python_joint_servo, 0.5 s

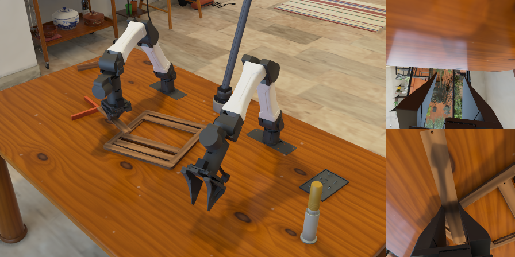R joints 21 33 73 73 89 -59, 441 -188 67, 0 3 -100, -99 17 1, 31. L joints -14 22 102 4 89 -11, 562 428 74, 76 17 -63, -10 98 14, 58. Camera 1321 1198 1026, -58 -61 -54, -72 69 -2
right.servo_j([0.370, 0.582, 1.282, 1.271, 1.545, -1.035])
right.gripper.move(0.031)
left.servo_j([-0.237, 0.385, 1.786, 0.078, 1.558, -0.196])
left.gripper.move(0.058)

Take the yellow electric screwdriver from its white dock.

right.servo_j([0.657, 0.617, 1.232, 1.291, 1.543, -1.050])
right.gripper.move(0.021)
left.servo_j([-0.462, 0.269, 2.010, -0.228, 1.557, -0.127])
